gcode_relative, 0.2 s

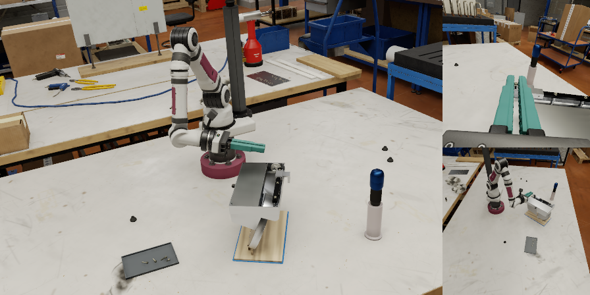R 341 3 232, 53 83 -17, 85 -53 3, 6. Camera 1382 -471 818, -85 29 -45, 37 92 -10

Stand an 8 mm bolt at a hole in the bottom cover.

G91 G1 X-1.4 Y5.2 Z-17.2 A2.0 B-0.2 C-0.4 S0.0
